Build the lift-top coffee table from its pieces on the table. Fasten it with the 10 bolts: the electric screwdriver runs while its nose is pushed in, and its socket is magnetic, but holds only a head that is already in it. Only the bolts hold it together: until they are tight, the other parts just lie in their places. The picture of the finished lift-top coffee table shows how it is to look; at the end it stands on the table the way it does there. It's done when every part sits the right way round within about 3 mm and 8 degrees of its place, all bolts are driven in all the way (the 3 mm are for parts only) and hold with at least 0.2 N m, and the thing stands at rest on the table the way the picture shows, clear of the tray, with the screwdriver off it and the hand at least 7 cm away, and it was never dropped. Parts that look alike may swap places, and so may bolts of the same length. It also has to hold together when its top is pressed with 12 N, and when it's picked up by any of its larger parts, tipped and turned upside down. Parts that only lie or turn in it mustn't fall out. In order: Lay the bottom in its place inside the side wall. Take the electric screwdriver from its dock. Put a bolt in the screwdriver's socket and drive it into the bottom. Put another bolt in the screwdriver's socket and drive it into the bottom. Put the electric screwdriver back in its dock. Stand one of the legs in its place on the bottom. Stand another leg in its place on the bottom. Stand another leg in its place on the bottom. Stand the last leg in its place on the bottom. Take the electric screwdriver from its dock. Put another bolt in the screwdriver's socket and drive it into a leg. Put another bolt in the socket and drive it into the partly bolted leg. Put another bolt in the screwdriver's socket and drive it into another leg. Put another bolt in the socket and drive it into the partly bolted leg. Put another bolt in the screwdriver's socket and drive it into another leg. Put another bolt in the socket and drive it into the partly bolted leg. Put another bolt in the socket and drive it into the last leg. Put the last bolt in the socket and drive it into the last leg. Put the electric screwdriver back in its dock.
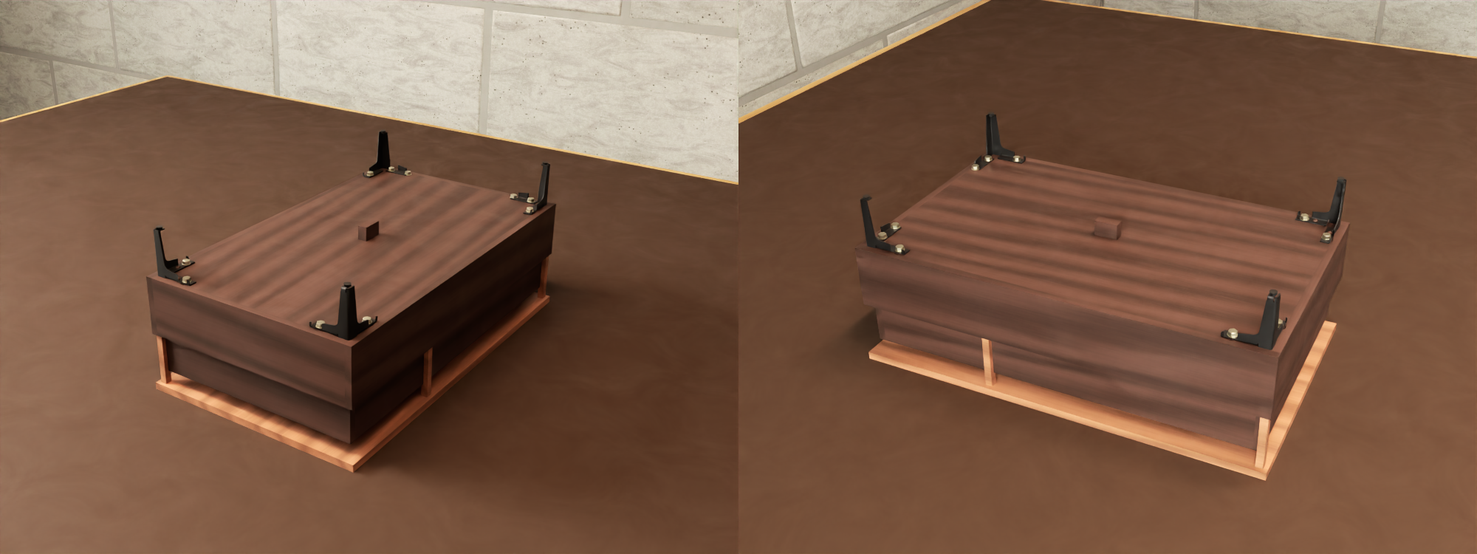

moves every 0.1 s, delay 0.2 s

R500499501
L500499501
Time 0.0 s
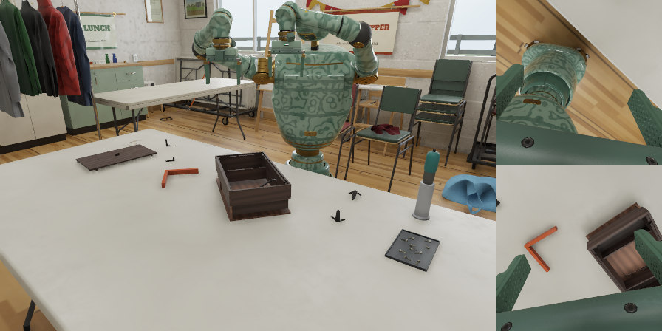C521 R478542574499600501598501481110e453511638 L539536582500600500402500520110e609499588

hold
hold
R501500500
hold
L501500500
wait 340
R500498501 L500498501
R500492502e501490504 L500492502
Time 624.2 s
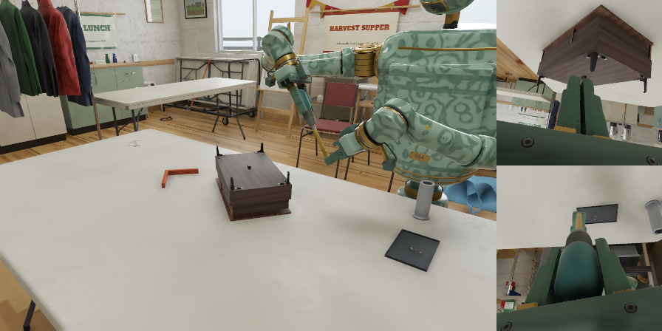C521 R542549475534583456561517578034e530527568 L554579459453566558422499438001e649565430

hold
L501499500
R501497501 L502498499
R500496503 L505495496
R497495506 L509491490499501500500
R494494511501500501500 L513491485497503501497
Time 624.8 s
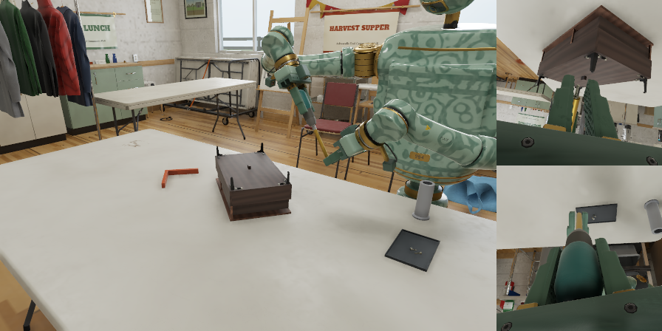C521 R542549475534583456561516578034e530527568 L554579459453566559422499438012e650565429

R491495518503500503500 L517496483492507504506
R488497524504500504500 L518502483487512506500
R486499529506500505500 L518510485483517507500
R484500533507500505500 L518517488481520507500e507503497
R484502535507500506500 L518520489480522507500
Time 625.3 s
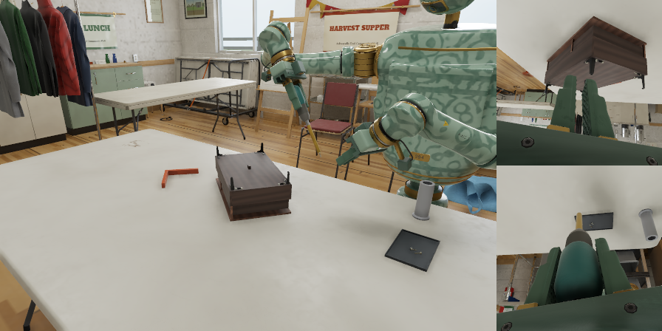C521 R538547483531586459560516578034e531524573 L561577451455570555416487447008e654564423

R484502537507500506500 L517520489481523507500
R484502538507500506500 L517519488481523506500
R483502539507500506500 L517518487481523505500
R482502538508500506500 L516517488482524504500
R481502537508500506500 L515516489483525504500
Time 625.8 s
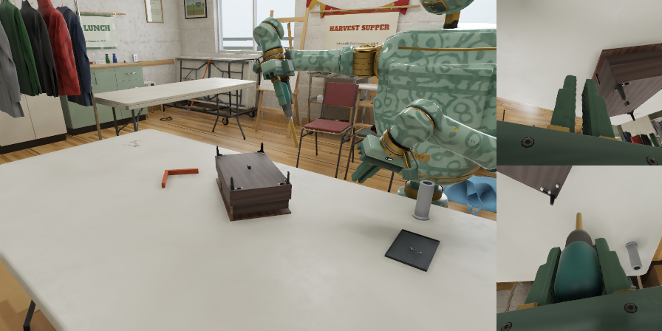C521 R531548500523592469559512580034e535521585 L570586445463581546407464488008e659566421

R481502537507500506500 L516517487484526503500e505504500
R481502537507500506500 L517518487485526502500
R481502538508500506500 L516518487485526502500
R481501539508500506500 L516518486485527501500
R483501539507500506500 L516517487486527500500
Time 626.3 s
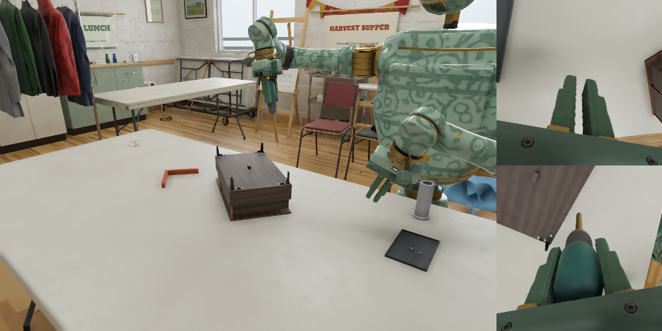C521 R520550522511598484558507581034e540519595 L579597437475592531421462548008e662567420

R486503537507500506500 L516516487487528499500
R488506532506500506500 L517517487488528498500
R490510525505500505500 L518517487489528498500e506505502
R493516516504500503500 L518517487489528497500
R497519509 L517517488490528496500
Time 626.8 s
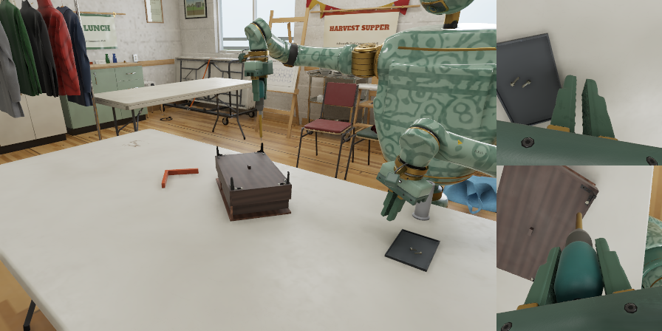C521 R512552542501600497557502582034e547517604 L588607430487598517459480589008e665568419

R499520503 L515519489491526496500
R500518501 L512520490493522496500
R500513501 L508519494495514497500
R500508501 L504517497497508498500
R501504501 L502513499
